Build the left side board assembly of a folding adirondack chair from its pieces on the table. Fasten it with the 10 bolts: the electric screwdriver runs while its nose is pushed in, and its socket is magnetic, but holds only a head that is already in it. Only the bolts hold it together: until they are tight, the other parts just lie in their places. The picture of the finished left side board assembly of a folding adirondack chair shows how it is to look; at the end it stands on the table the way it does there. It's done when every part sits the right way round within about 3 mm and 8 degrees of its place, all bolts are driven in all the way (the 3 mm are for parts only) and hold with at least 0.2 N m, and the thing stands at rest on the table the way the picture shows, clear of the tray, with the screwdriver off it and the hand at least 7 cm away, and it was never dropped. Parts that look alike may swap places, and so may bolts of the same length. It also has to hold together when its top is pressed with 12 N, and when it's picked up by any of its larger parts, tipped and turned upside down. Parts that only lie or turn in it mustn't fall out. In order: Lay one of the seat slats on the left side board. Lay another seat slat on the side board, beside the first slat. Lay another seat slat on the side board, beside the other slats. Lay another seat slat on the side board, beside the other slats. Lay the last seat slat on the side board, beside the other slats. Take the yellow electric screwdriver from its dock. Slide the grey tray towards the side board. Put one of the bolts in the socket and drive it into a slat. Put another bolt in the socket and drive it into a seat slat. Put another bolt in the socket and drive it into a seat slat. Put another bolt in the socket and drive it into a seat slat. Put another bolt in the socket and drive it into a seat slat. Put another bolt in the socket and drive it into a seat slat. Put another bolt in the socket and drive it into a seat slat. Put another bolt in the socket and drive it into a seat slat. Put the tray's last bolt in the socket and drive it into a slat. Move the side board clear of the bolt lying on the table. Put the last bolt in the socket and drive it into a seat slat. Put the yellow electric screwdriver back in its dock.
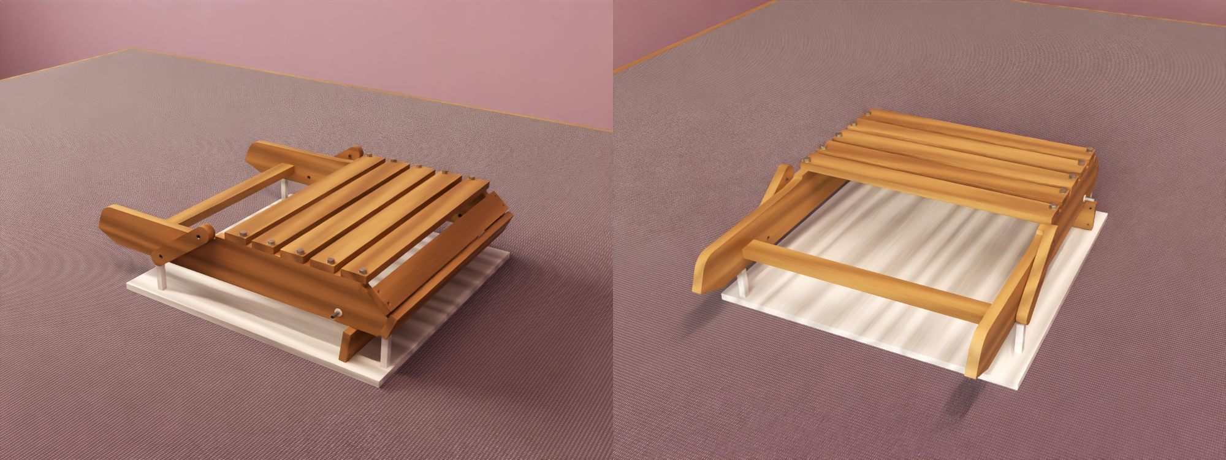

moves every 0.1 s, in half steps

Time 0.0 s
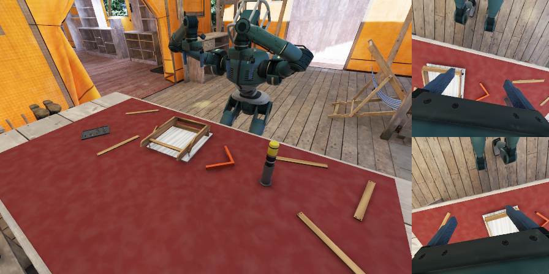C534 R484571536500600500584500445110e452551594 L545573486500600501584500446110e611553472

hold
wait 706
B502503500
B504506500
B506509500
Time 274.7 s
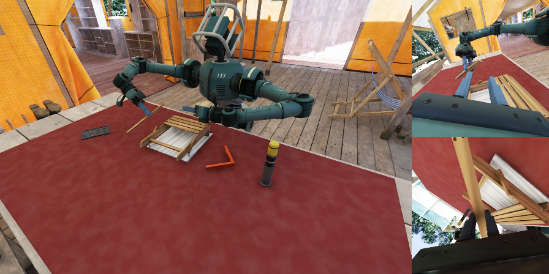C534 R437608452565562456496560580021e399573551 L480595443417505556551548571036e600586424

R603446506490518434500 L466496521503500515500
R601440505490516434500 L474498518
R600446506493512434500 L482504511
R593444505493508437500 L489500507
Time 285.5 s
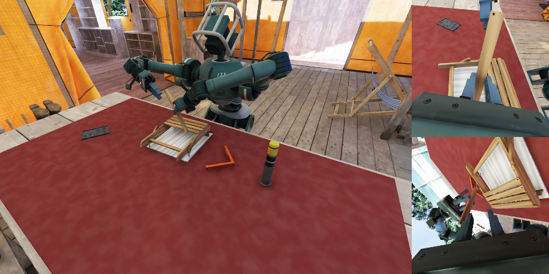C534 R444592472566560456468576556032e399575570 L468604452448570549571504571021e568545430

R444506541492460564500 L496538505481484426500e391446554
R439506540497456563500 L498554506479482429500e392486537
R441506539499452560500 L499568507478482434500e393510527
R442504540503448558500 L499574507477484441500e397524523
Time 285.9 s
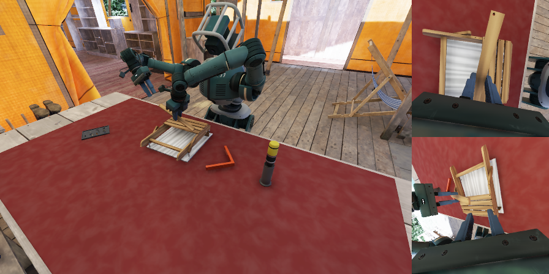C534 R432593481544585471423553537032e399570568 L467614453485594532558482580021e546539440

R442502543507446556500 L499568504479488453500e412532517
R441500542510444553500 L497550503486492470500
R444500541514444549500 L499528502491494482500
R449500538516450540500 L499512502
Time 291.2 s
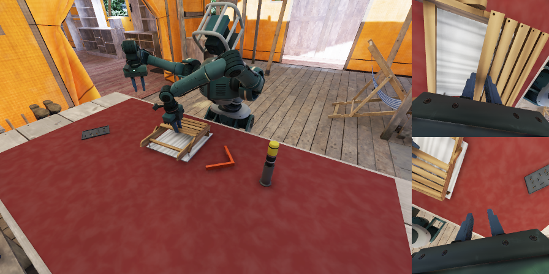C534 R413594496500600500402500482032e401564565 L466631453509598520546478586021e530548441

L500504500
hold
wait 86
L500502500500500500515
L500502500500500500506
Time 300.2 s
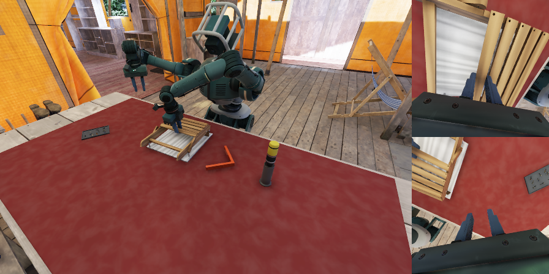C534 R413594496500600500402500482032e401564565 L466631453509598520546478586026e530548441

hold
hold
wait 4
L500498500
L500492500
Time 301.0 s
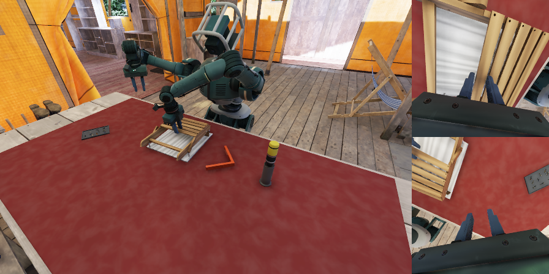C534 R413594496500600500402500482032e401564565 L466632453509598520546478586027e530548441

L500480500
L501468498
L509462492497496500533
L523462483497492500500
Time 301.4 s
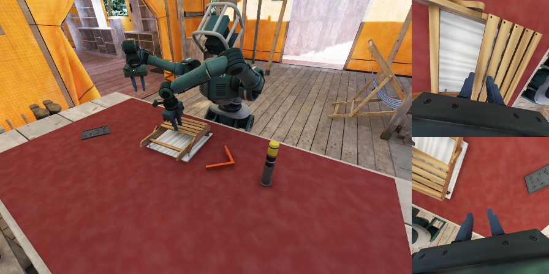C534 R413594496500600500402500482032e401564565 L467626453509598519545479587027e532545441

L542466470496488499500
L562478455494482498500e569484477
L578486445493478499500e587496466
L586492439492476501500e599504461
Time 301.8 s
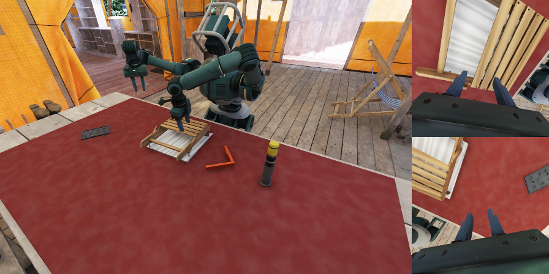C534 R413594496500600500402500482032e401564565 L479621444507598516534482592060e546542437

L588494436492476501500e603514462
L590494435493476499500e602522466
R500502500 L591496433493476499500e603528472
L588494433490474499500e600534478
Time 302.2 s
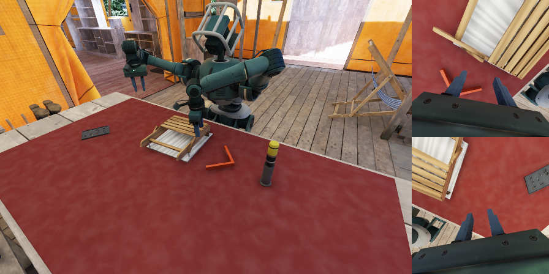C534 R413594496500600500402500482032e401564565 L497619430504599512517488598060e568546429

L586494436490474499500
L584494435493474499500e592538494
L584492435494476500500
L590494432493474502500e590548503
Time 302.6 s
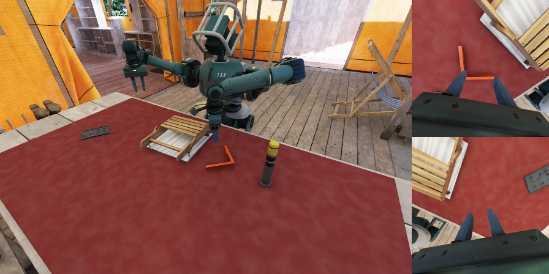C534 R413594496500600500402500482032e401564565 L515618416501600507499493600060e587554428

L586494436492476501500
L576496444492478501500
L559496456494482500500
L539496470497488500500
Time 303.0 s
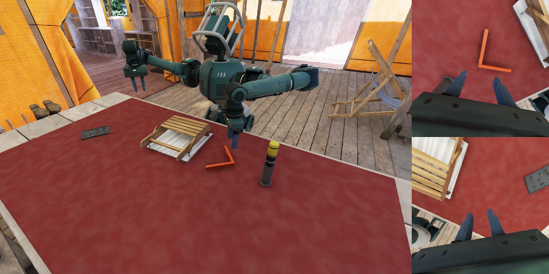C534 R413594496500600500402500482032e401564565 L531617404499600502483498599060e602561430

L523496483497494500500
hold
hold
hold
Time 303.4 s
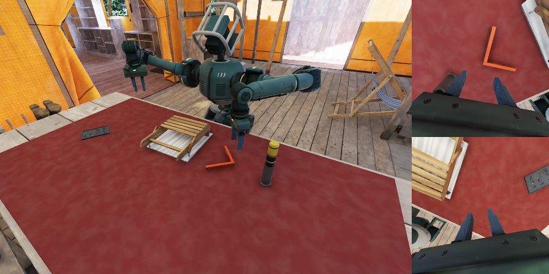C534 R413594496500600500402500482032e401564565 L534616402499600501480499598060e604562430

hold
L500500500
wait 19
R500498500 L500498500
R500488500 L500488500
R500474500e500474500 L500474500e498474499
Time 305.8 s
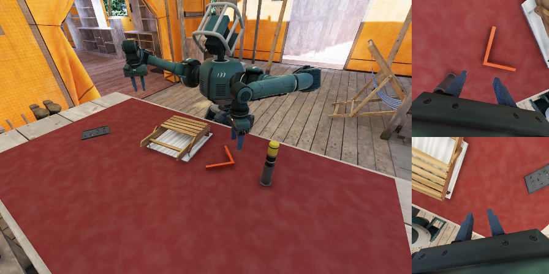C534 R413593496500600500402500482032e401564565 L534616402499600501480499598060e604561430

R500458500e499454502 L500458500e498454499
R500446500e499440502 L500446500e500440497
R500440500e497438500 L500442500e500438497
R500438500e496436499 L500438500e501434496
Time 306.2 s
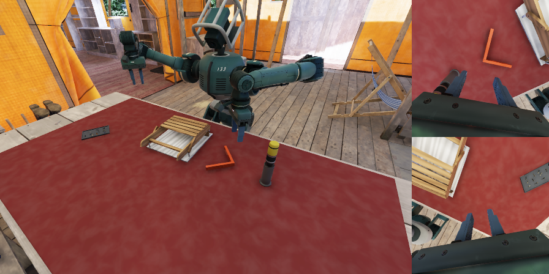C534 R413582496500600500402500481032e402553565 L534605402499600501480499598060e603551431

R500440500e494438500 L500440500e502436494
R500448500e492444501 L500448500e502444491
R500458500e492454501 L500458500e503454490
R500474500e490468499 L500474500e503468490
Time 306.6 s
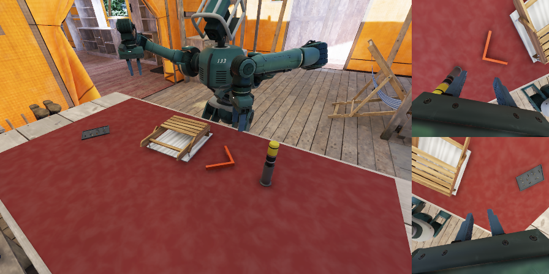C534 R413571496500600500402500481032e402542565 L534594402499600501480499598060e603540431

hold
hold
hold
hold
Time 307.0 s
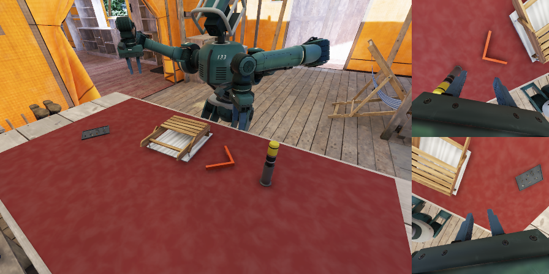C534 R413570496500600501402500482032e401541565 L534593402499600501480499598060e603538431

hold
L500498500
hold
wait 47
L504500495
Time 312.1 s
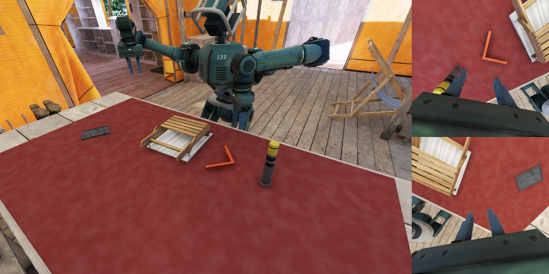C534 R413570496500600500402500482032e401540565 L534592402499600501480499598060e603538431

L511502491
L526502482e517524499
L542502472
L556502461
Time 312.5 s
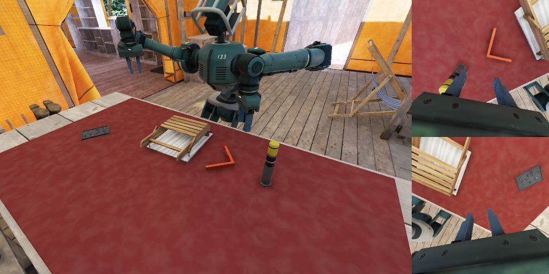C534 R413570496500600500402500481032e401540565 L540593397499600501480499598060e607542431

L569502453
L574502450
L575502449
L568500450
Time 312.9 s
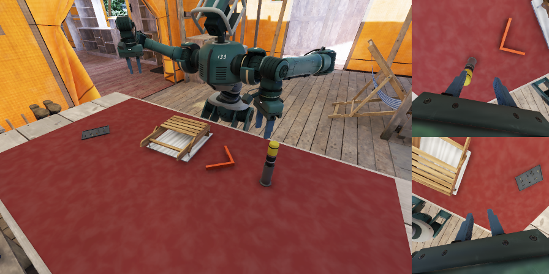C534 R413570496500600500402500482032e401540565 L555593387498600501480499598060e613547433

L559500456
L543500468
L526500482
L512500492
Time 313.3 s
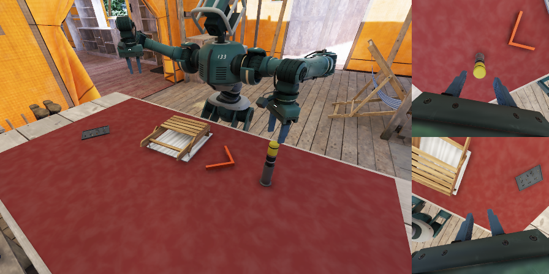C534 R413570496500600500402500482032e401540565 L563593381499600501481499598060e615549434

hold
hold
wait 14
L502502501
L500506500
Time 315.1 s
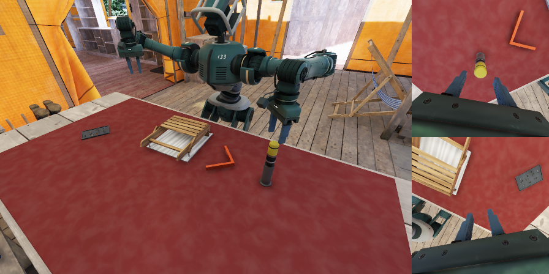C534 R413570496500600500402500482032e401540565 L563593381499600500480499598060e615549434

L500514500
L500526500500502500500
L502536501
L502548501
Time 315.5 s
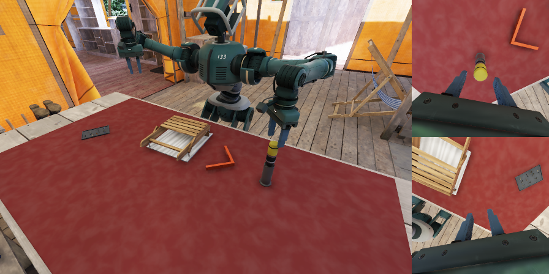C534 R413570496500600500402500482032e401540565 L564598381499600500481499598060e616550434

L500558500
L500562500
L502558501
L502550501e504524498
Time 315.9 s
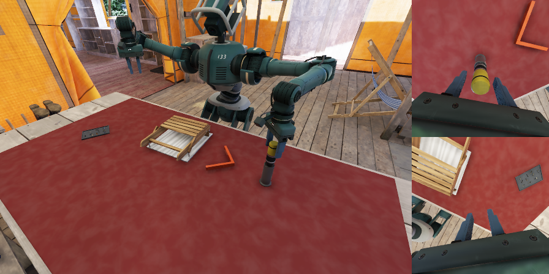C534 R413570496500600500402500482032e401540565 L564610381499600500481499598060e617554434

L501542498
L500532497
L498522499
L500514500
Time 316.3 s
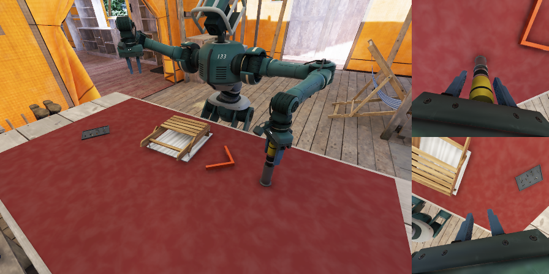C534 R413570496500600500402500482032e401540566 L564617381499600500481499598060e617557434

L500510500
hold
hold
L500500500500500500460
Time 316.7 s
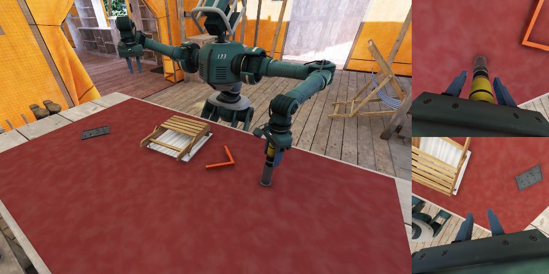C534 R413570496500600500402500482032e401540566 L564619381499600500481499598060e617557434

L500500500500500500460
L500500500500500500460
L500500500500500500460
L500498500500500500462
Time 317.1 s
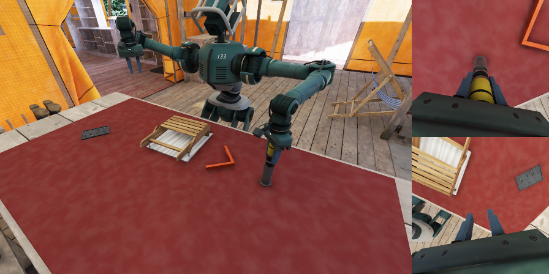C534 R413570496500600500402500482032e401540566 L564619381499600501481499598034e617557434

hold
hold
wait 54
R498502499500502500500 L500496500
R495510493500506500500 L500490500
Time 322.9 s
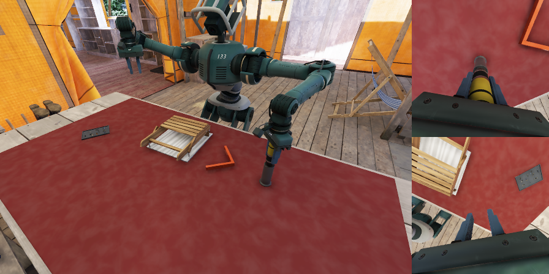C534 R413570496500600500402500483032e401540565 L564618381499600501481499598034e617557434

R490522484500512500500 L500476500
R486538473500522500500 L497456500
R483554462500532500500 L497440500
R478568452500540500500 L497430500
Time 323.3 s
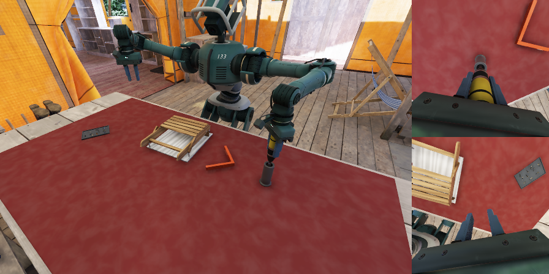C534 R410579489500600501400500501032e400542562 L564609381499600500481500598034e617556434

R474574447499544502500 L499426502
R474576444499544502500 L500426500
R473578443499544502500 L500432500
R470578440499546502500 L498442499e490478499
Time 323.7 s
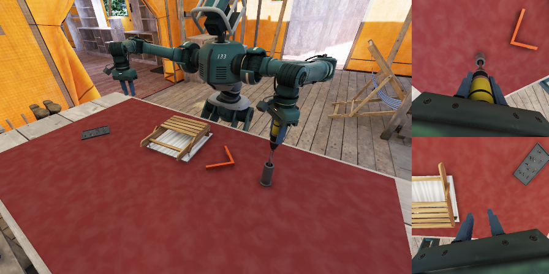C534 R404595477500600501405499532032e399545553 L563595381499600500481499598034e616553434

R471578439499546502500e504518443 L496454505
R472576437500546500500 L487466515
R472574437499546502500 L471480531
R472578440499546502500 L453494546
